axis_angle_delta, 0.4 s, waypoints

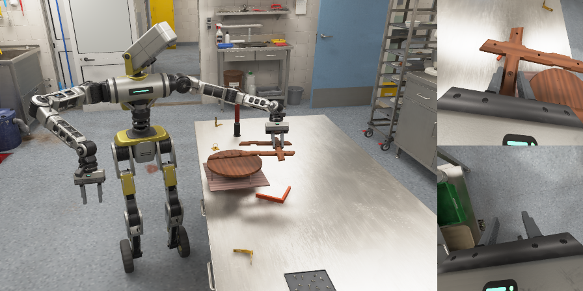R 524 -301 133, 26 -5 -96, -21 -98 0, 49. L 462 580 184, 66 -26 -70, -38 -92 -2, 30. Base. Camera 1835 -262 926, -85 33 -42, 37 93 -1

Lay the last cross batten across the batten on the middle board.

right position: 0.0 0.0 0.0
left position: -2.2 -6.7 -1.3; rotation: -0.02 -0.01 -1.00 27.4; gripper: 0.1
base: 0.0 0.0 0.0
